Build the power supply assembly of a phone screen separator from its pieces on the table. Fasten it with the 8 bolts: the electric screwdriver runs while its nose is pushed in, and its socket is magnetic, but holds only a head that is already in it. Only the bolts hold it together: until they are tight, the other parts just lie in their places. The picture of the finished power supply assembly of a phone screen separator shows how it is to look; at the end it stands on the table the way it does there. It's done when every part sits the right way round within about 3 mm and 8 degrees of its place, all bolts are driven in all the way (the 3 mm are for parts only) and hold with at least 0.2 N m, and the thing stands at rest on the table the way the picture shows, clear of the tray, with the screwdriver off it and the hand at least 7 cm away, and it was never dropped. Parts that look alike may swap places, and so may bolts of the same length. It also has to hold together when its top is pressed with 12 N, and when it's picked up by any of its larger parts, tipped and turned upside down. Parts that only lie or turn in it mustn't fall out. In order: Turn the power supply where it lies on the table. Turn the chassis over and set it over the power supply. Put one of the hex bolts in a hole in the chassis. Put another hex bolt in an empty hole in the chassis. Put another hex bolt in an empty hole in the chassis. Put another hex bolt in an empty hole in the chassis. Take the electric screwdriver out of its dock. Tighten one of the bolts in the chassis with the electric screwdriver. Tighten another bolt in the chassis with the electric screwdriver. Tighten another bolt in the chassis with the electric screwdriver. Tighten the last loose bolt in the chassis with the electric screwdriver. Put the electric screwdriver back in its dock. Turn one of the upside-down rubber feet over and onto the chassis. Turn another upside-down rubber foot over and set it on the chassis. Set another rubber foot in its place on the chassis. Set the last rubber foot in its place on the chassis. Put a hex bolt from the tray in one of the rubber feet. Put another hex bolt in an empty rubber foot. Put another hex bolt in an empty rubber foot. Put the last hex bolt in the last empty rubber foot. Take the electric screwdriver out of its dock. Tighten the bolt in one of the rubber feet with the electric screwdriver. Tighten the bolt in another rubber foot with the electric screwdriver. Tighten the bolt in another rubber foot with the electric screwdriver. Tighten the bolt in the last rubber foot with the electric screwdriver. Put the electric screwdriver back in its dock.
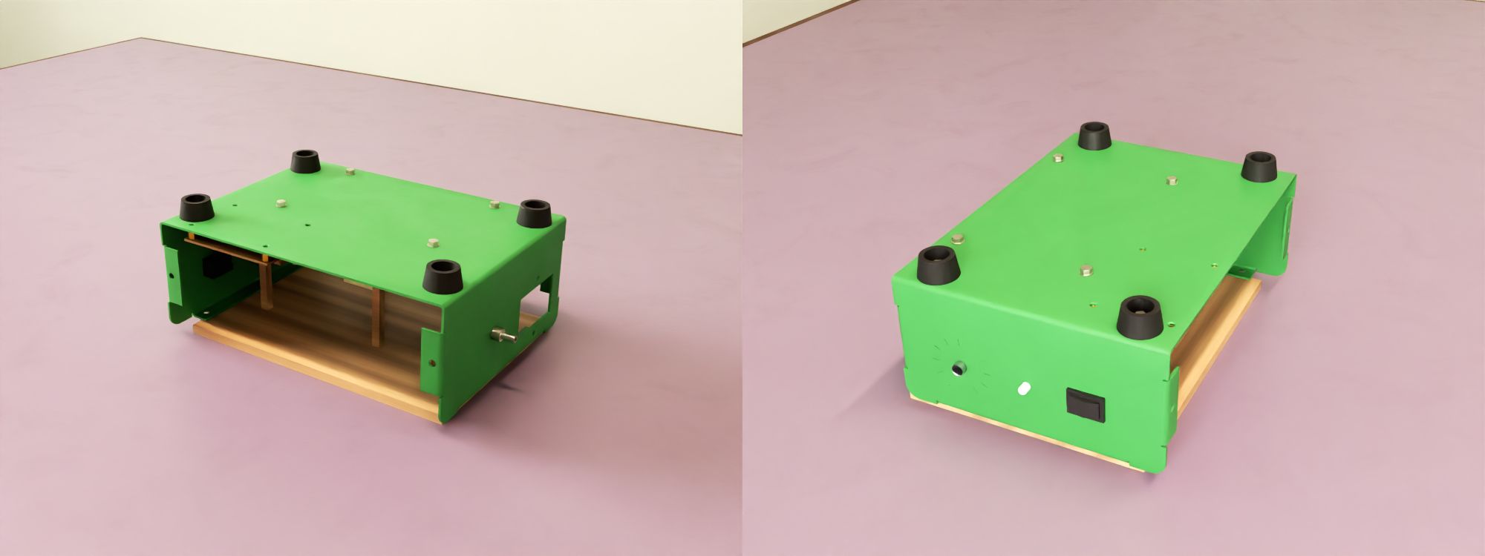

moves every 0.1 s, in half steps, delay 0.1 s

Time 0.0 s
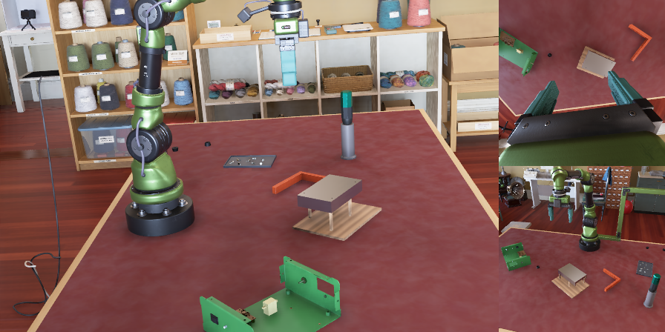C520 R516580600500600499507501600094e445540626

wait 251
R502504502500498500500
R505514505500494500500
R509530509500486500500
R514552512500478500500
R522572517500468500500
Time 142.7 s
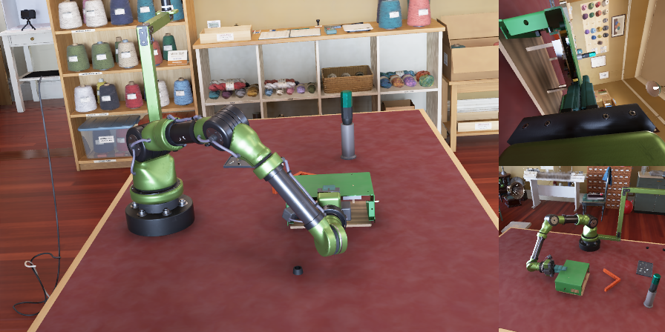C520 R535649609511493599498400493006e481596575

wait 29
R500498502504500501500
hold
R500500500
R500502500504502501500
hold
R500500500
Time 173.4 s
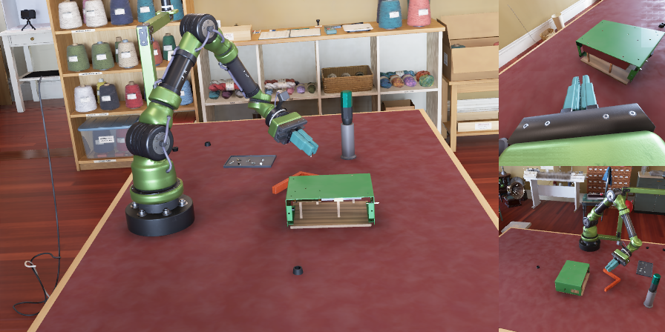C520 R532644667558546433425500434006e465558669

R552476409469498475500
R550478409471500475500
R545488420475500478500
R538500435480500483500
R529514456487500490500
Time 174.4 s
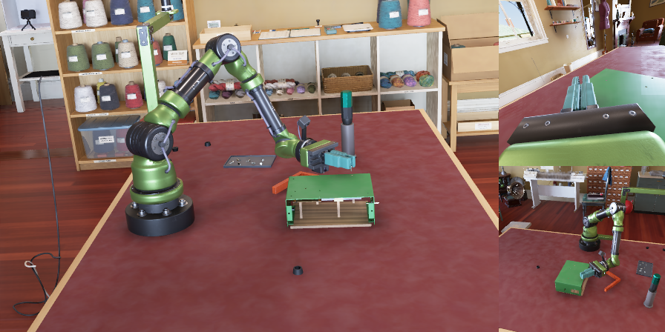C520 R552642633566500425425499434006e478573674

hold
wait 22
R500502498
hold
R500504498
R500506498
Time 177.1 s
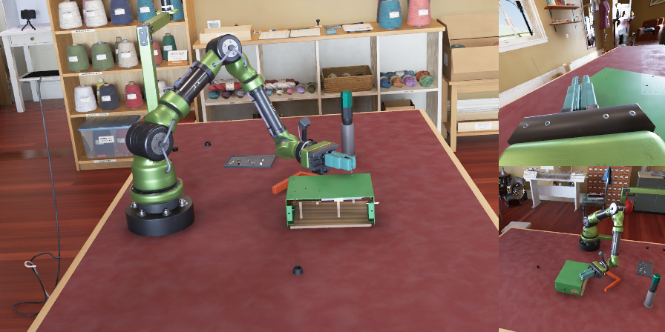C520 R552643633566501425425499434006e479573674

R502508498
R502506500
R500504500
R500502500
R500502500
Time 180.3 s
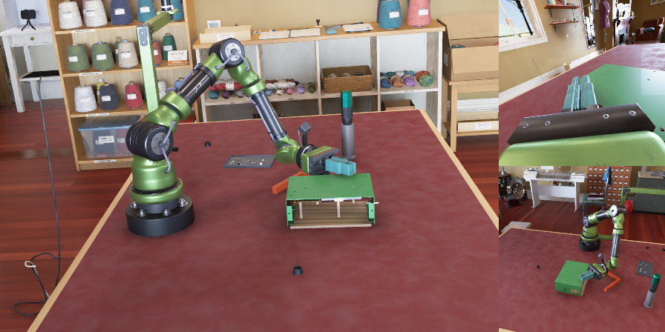C520 R552646632566501425425499434006e480576675

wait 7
R498500500500500500514
R498500500500500500505
hold
hold
hold
hold
hold
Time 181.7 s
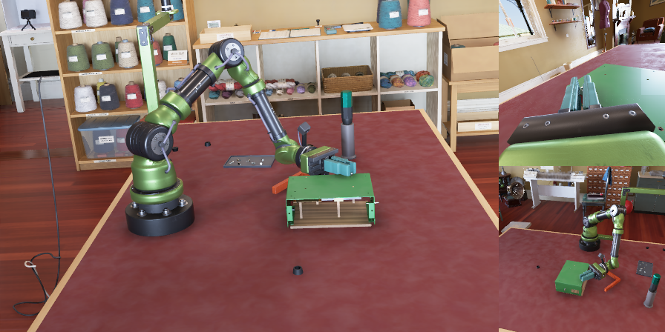C520 R552646632566501425425499434011e480576675

hold
hold
hold
hold
hold
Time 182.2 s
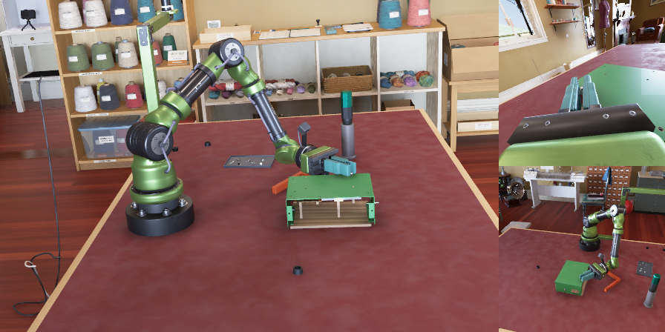C520 R552646632566501425425499434011e480576675

hold
hold
hold
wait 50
R500498500
R500492500
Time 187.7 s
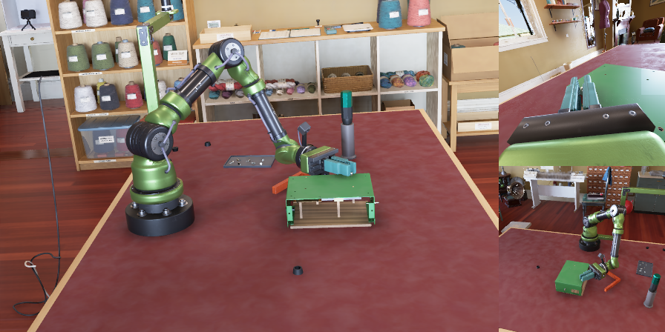C520 R552646632566501425425499434011e480576675

R495480503
R490474513502500502500e483470489
R478472527503500509500
R467478544505498519500
R456492564510496530500
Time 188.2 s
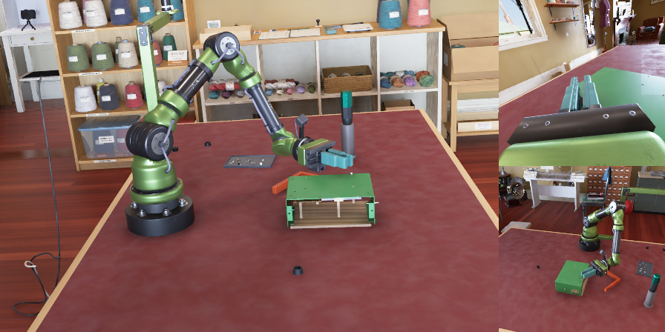C520 R550641635566503425425498434011e476570674

R450508575512496538500
R445518583514496543500
R444522587515492545500
R442522588517490547500
R442522590517488547500
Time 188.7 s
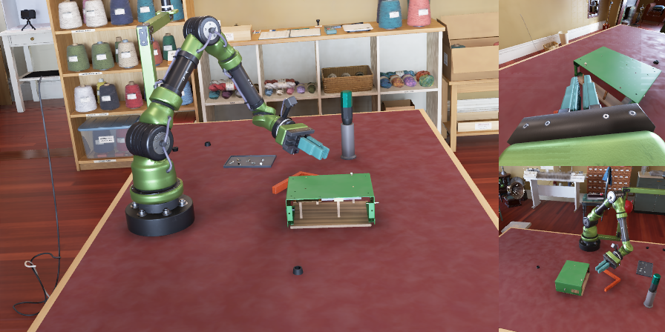C520 R536643655563534430432481429011e466559669

R440522590519488545500
R440520590520486543500
R440518590520484543500
R437518592520482541500
R437516594522480540500
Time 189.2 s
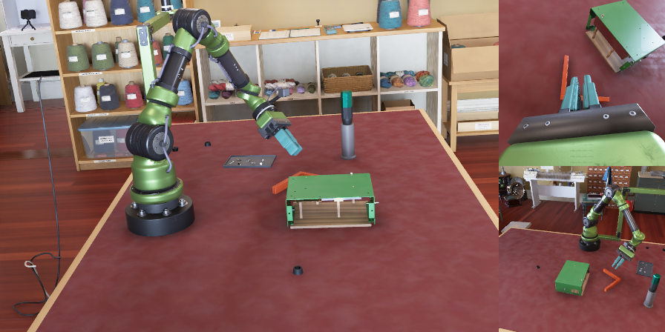C520 R521647677552565444451469419011e461553665

R437516592522478540500
R438520590524478540500
R437522592525478538500
R437520594525476536500
R437518594527474534500
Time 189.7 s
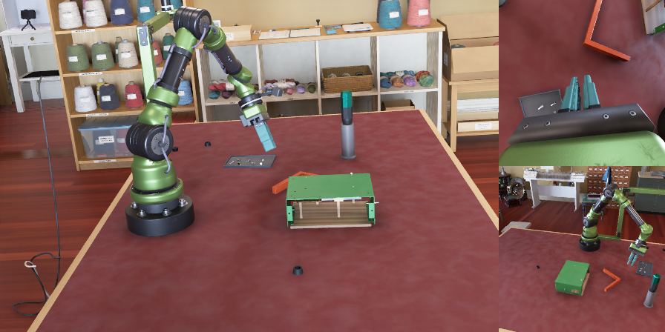C520 R503653704529591471482475405011e462553663

R440518590527476533500
R445516583526478528500
R454518566523482522500
R467518546518488515500
R482518524509492509500
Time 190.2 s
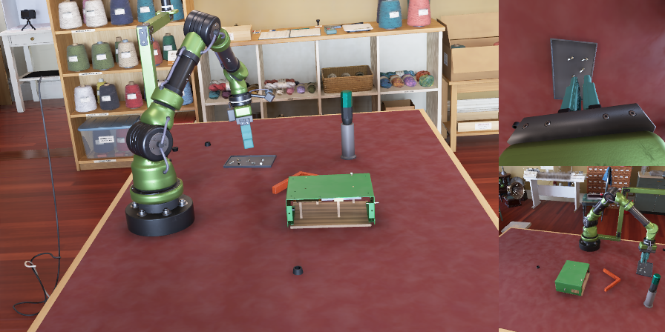C520 R488656725508599494506494400011e468557665

R492512511503496505500
hold
R500502500
hold
hold
hold
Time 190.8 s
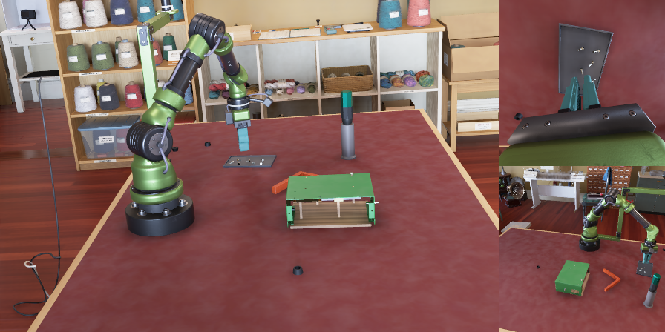C520 R484660729503600501511500401011e470559666

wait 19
R504502501
R510506500
R518514499
R522522499
R520528501
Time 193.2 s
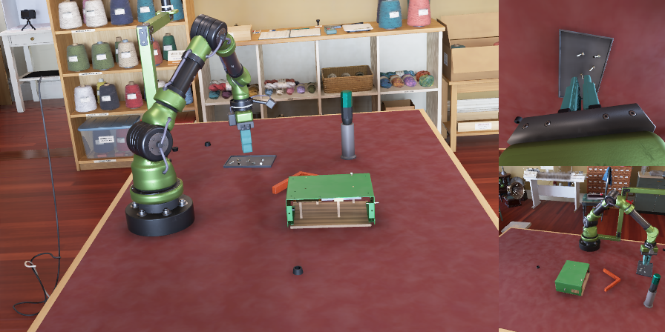C520 R487662729503600500511500401011e471560666

R518526501
R510524500
R504520501
R500518500500498500500
R500514500
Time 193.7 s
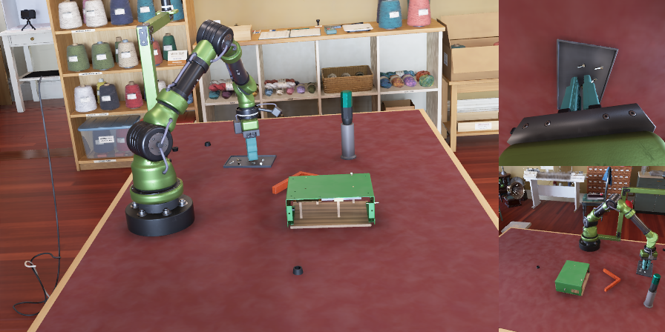C520 R490668729503600500511500401011e474564668

R500510500
R500506500
hold
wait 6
R500502500500500498489
hold
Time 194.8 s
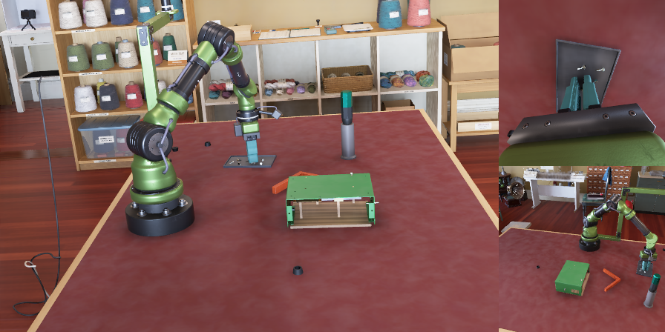C520 R490670729502600501512500401011e475565669

hold
hold
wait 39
R500498500
R500490502
R502478500
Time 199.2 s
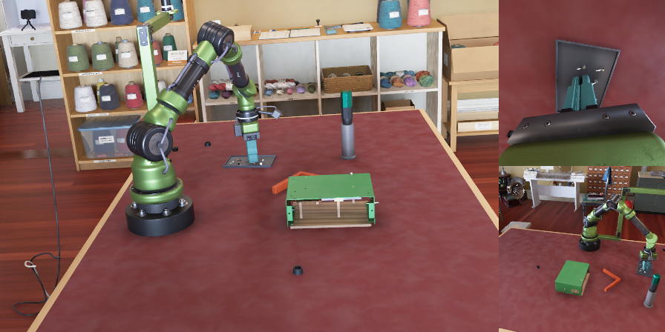C520 R490670729503600501512500401006e475565669

R503462496498502500500
R507452483495506495500
R514452462488512488500
R523458439483518481500
R531466418476524474500
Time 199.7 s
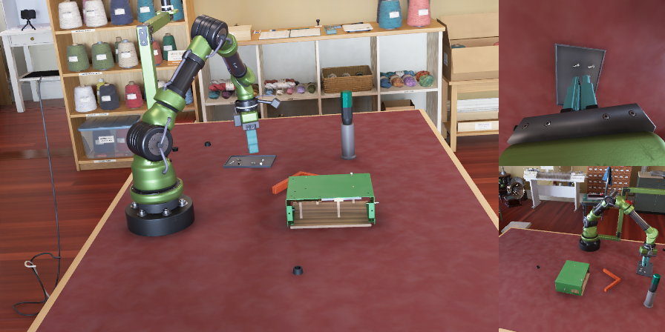C520 R492660725507600496507496400006e470559665

R535474400473530467500
R539476393471532465500
R539476391472530461500
R539474391472528459500
R539474391474528458500
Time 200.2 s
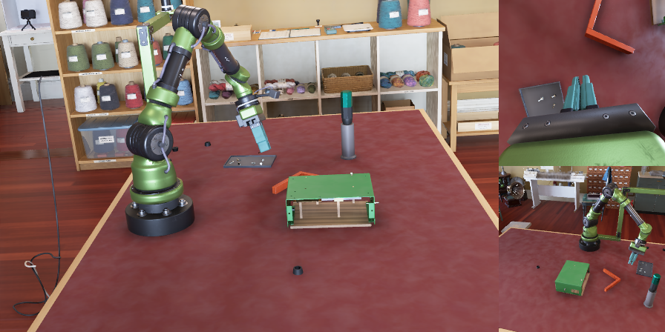C520 R501652700531590469477476406006e460552662

R539474391476528456500
R537472392479524454500
R536472394479522452500e498498498
R536470396479520452500e511502496
R536472396481520451500
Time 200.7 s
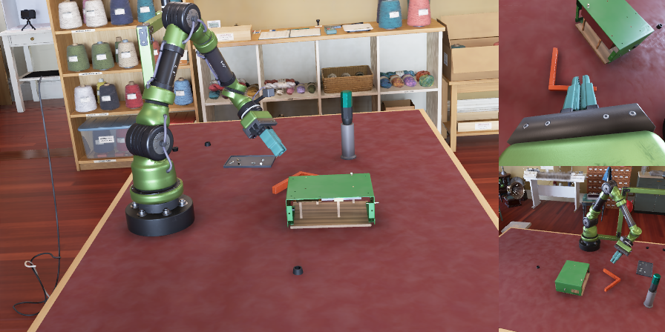C520 R512645671552564444446474420006e456549660

R536472396484516449500
R533474400484514449500
R530480409485510455500
R525492427487508464500
R521508444492504474500
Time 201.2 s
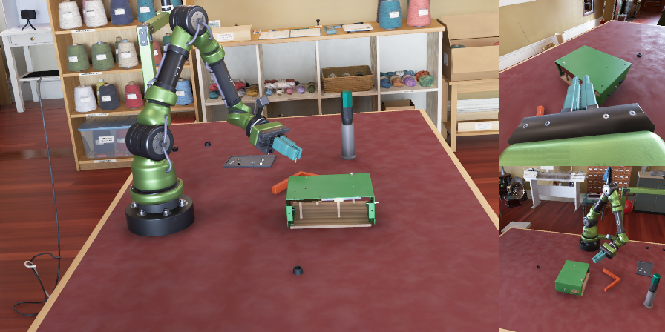C520 R521638644564528428427492432006e460552663

R516520464494502485500
R509524479
R505520491
R503512496
hold
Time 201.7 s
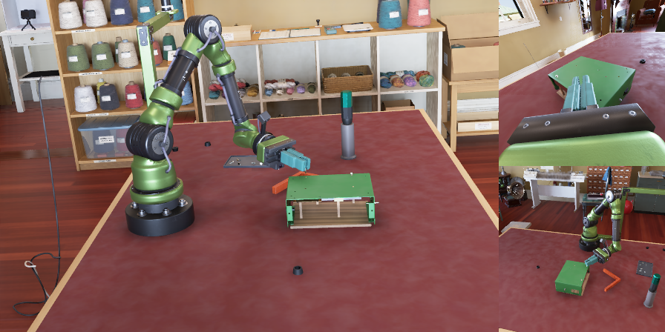C520 R525642635565516426425499434006e467559667

R500502500
hold
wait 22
R500502500
R500504500
R500506498
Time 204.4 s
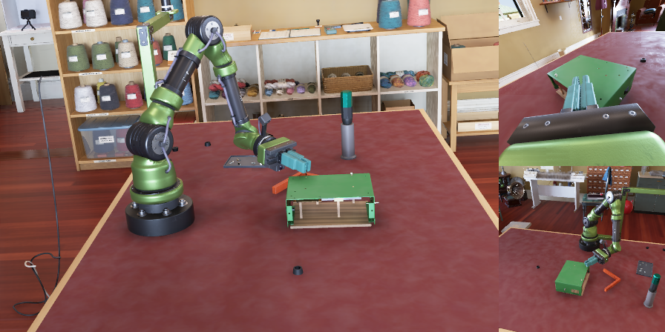C520 R525643635565517426425499434006e468559668

R498506498
hold
R500502500
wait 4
R500502500
hold
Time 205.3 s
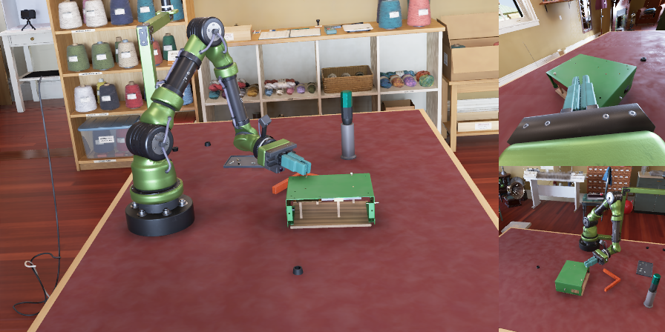C520 R525645635565517426425499434006e469560668

R498502502
hold
R500502502
hold
R500502500
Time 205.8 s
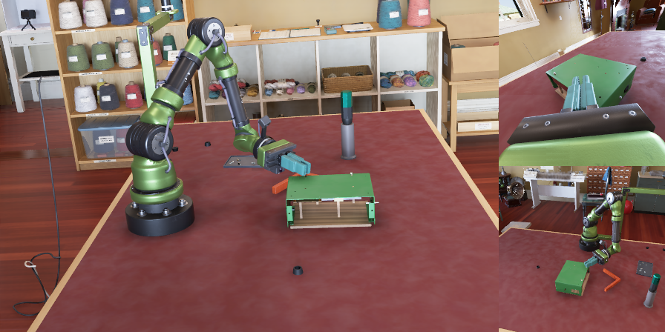C520 R525645635565517426425499434006e469560669

hold
hold
hold
hold
hold
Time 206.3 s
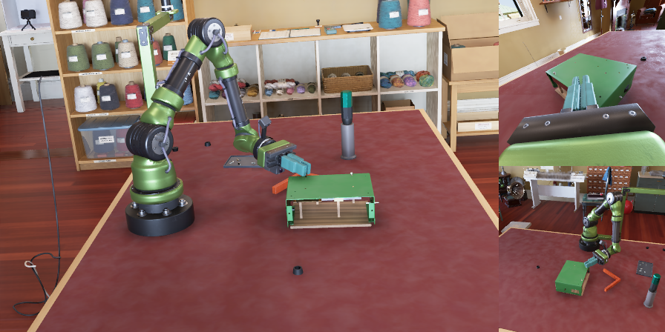C520 R525645635565517426425499434006e469560669

hold
hold
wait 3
R500502500
hold
R500504500
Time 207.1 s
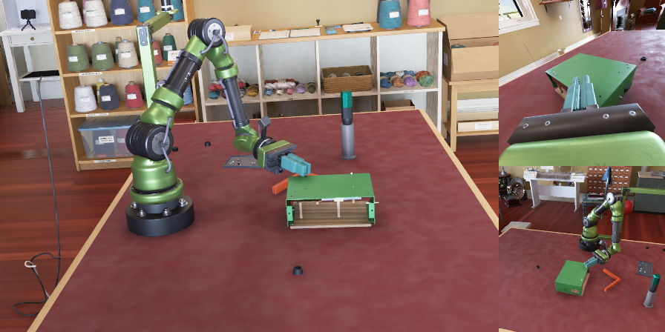C520 R525645635565517426425499434006e469560669

R500504500
R500504500
hold
R500502500
hold
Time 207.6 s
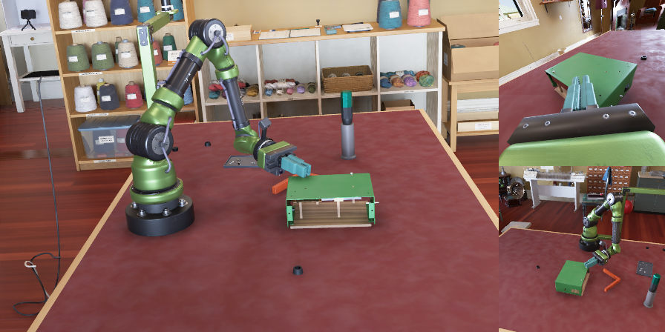C520 R525646635565517426425499434006e470561669

hold
hold
hold
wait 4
R500502500500500500514
R500502500500500500505
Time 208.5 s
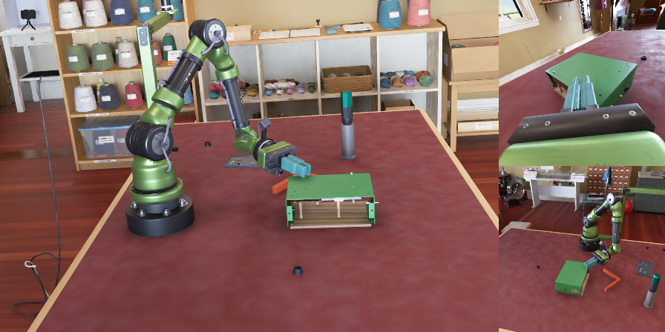C520 R525646635565517426425499434006e470561669

hold
hold
hold
hold
hold
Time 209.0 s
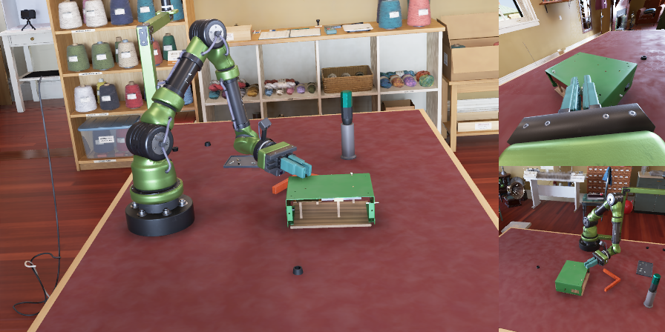C520 R525646635565517426425499434011e470561669

hold
hold
hold
hold
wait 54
R500496500
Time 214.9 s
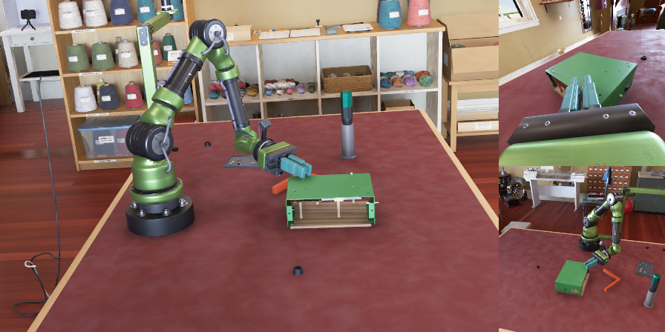C520 R525646635565517426425499434011e470561669

R498490502
R497480504
R494472511504500501500
R492466529510502503500
R489470549515502508500
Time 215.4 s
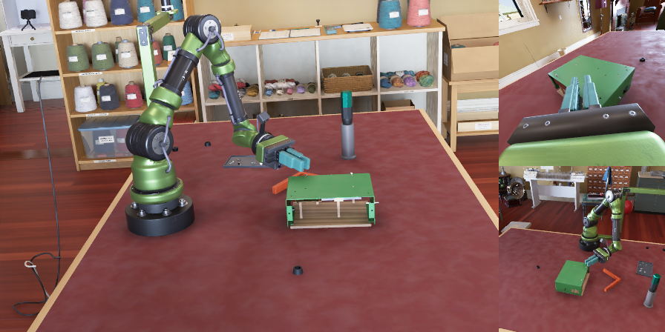C520 R524642637565518426425500434011e467558667

R490482567524504512500
R489496583532508515500
R487506595538508518500
R485510601539508520500
R480514602539510520500
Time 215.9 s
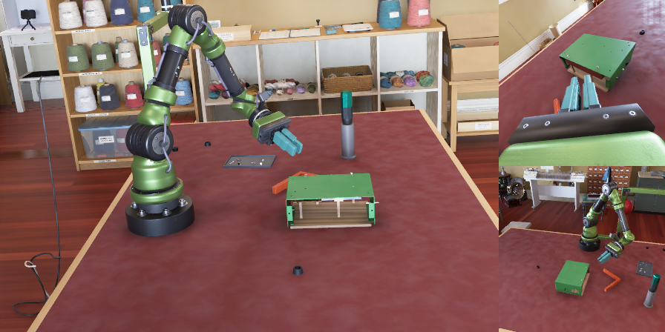C520 R520639658557546432421507439011e459551661

R478518602537510520500
R472522603536510518500
R470524605534512517500
R468526604533512519500
R466526602531510519500
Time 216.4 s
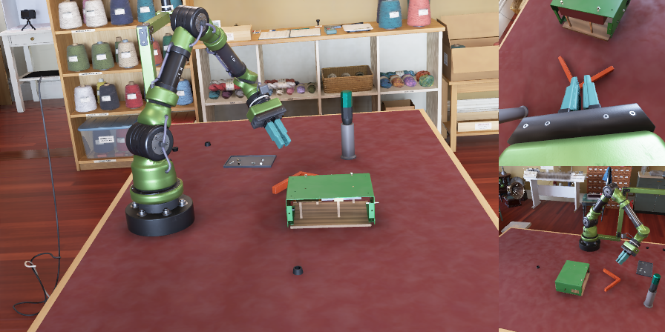C520 R514643683542572445414511449011e460552663

R467526600530510519500
R469526598530512519500
R467528598530512519500
R465530598528512518500e529532523
R463532596526512518500
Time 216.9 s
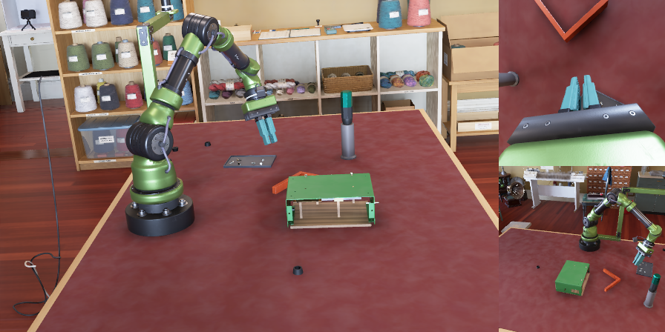C520 R504651712520592466408507462011e466558669

R468532588524510516500
R473530571520508513500
R483526548513506510500
R492520525507504505500
R498512512
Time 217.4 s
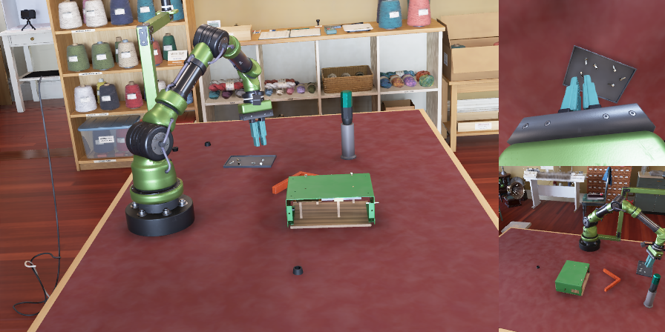C520 R497658731506598481405500470011e471567675

hold
hold
R500500498
hold
hold
R500500500
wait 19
R501504496
R502508490
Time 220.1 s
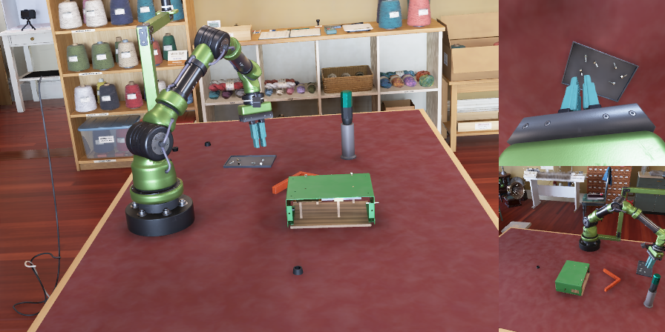C520 R496659732506598482404500470011e472568676

R505512483500502500500
R508516477500504500500
R508522475
R507526479500502500500
R506526487
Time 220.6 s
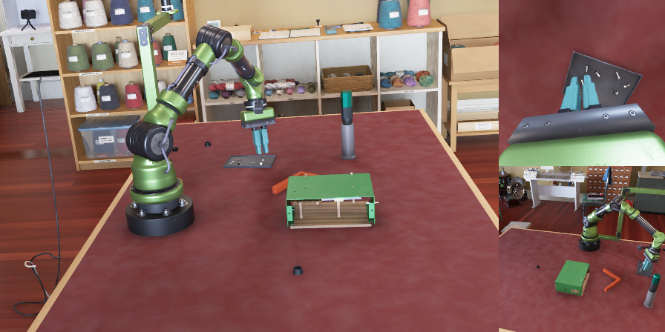C520 R498664726506598482404500472011e473567674

R503522494
R502518498
R500514500
R500510500
hold
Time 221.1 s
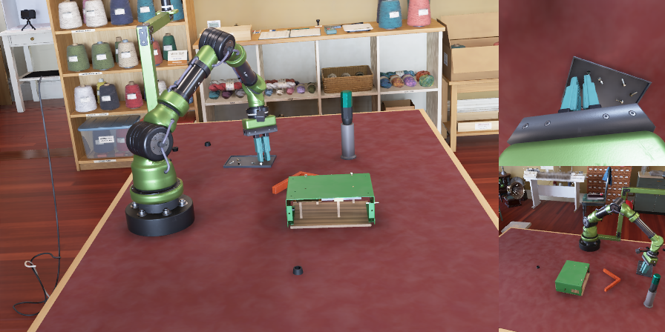C520 R499669725505598482404500473011e475569674

hold
hold
hold
hold
hold
hold
hold
R500500500500500500489
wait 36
R500498500
R500490500
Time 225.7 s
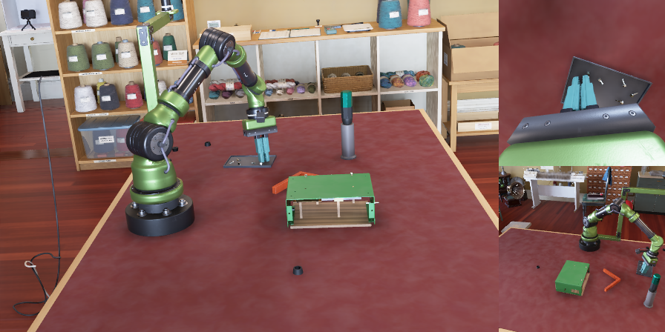C520 R499669725505598482404500473006e475569674

R502476500
R507462497502498498500
R518452489505494497500
R534454475505486495500
R555462458508478489500
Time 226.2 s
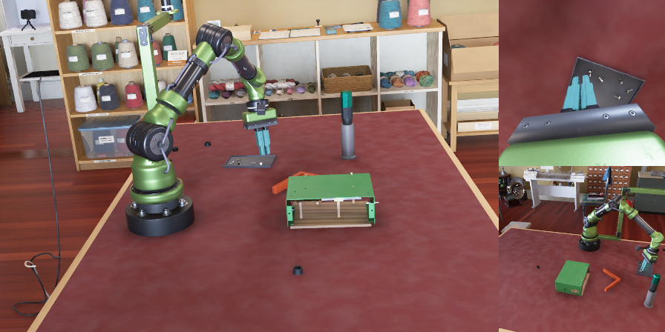C520 R500662724507598484404502471006e473565671

R572476442510470485500
R578484429513464482500
R577486423511462479500
R573484418512462477500
R567486417510462475500
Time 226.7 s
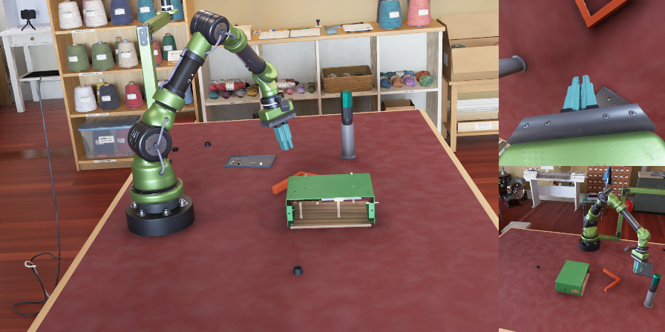C520 R518655709524597498418519446006e472555655

R562486414508460473500
R558484412507460471500
R552482411507462471500
R542484413505464470500
R533484418503466470500
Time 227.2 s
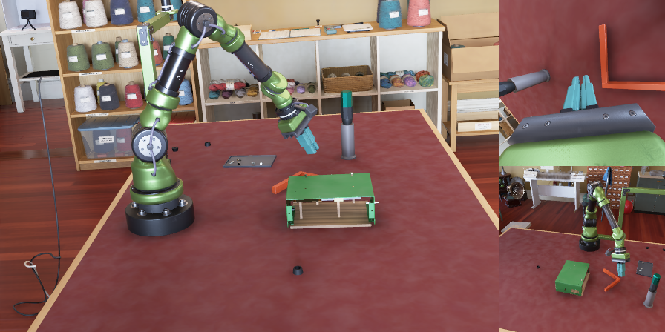C520 R533651688543589515446539426006e466548638

R524486425503468470500
R517488430502470472500
R512486435500474472500
R508482432499476469500
R505482430499474467500
